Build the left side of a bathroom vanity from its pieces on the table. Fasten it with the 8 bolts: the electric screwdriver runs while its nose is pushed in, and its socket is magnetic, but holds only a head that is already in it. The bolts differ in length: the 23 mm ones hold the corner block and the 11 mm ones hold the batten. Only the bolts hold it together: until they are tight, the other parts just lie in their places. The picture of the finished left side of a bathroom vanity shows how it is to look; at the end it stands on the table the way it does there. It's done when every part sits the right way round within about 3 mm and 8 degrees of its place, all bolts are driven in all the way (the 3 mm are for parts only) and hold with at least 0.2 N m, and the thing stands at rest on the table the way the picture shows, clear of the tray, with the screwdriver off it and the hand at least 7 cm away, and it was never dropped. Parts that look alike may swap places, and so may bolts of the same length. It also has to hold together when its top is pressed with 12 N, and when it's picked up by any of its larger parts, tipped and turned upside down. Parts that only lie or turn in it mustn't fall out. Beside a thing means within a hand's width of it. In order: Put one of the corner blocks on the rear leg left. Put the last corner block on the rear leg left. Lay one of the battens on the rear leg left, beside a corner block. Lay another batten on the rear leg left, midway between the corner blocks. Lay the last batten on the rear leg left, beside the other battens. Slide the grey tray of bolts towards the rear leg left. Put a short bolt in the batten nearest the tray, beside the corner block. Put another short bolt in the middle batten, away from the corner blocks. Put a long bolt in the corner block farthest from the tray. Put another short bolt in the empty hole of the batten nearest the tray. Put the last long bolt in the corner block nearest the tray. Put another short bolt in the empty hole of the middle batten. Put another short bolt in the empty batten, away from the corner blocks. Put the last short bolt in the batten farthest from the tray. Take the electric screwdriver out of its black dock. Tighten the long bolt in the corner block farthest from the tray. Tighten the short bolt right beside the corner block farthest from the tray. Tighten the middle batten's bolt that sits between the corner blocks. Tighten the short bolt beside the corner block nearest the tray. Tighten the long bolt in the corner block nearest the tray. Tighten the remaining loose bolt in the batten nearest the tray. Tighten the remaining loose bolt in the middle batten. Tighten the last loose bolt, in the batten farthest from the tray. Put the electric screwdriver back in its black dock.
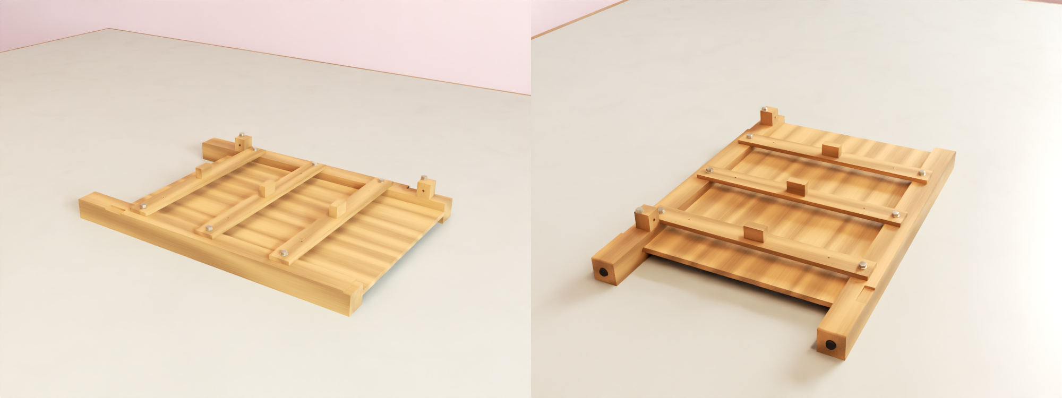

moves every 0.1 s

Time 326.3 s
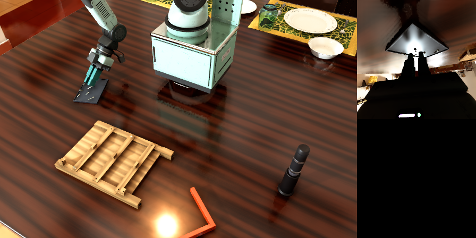C545 R408696495452574453570499428014e420575500

R500502500500503501500
R500504499
R500505499
R499505500500501500500
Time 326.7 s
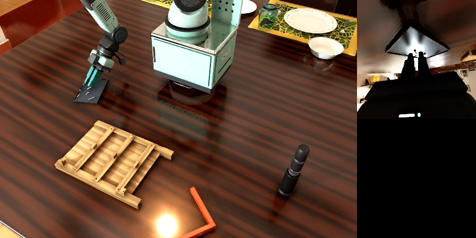C545 R408697495450574454568500427014e420577500

R500504500
R500503500
hold
R500500500500500500486
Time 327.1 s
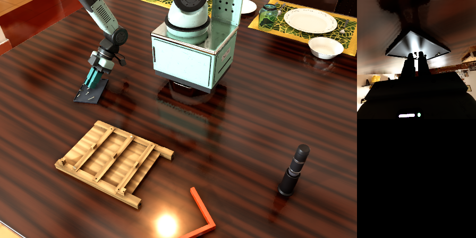C545 R408699495450574455567500426014e419579500

R500500500
hold
hold
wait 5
Re500497515
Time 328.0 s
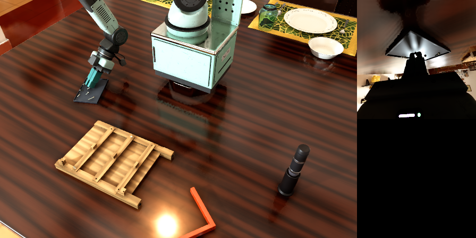C545 R408699495450574455567500426006e419579500

hold
hold
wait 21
R500500500
R500494500
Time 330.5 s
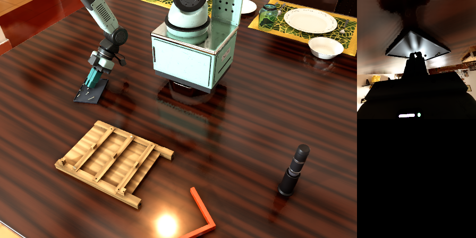C545 R408699495450574455567500426006e419578504

R500487499
R503477492501498499500
R507471483502495497500
R512472470506489495500
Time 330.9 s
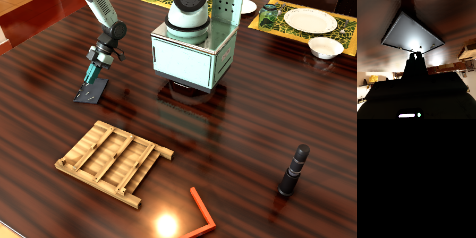C545 R409690492453576454570500428006e424567501

R516479459509484492500
R518486452512479490500
R517493453514477490500
R517497455515477492500
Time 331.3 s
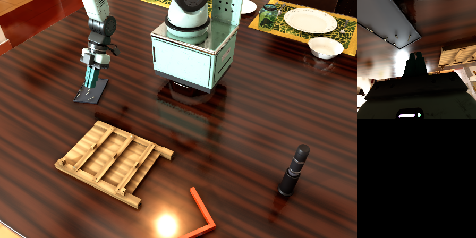C545 R416684474475587458586500450006e436552487

R518496455515477493500
R514497464513482495500
R509498475509488497500
R508499481507491498500
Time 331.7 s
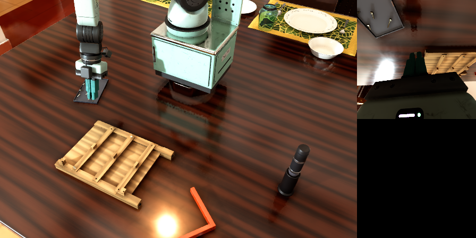C545 R422683460491595469596500472006e443547482

R507499482506491499500e500499502
R506499481506491499500e511499479
R508499478508489499500e529500451
R511498472510487499500e542503436
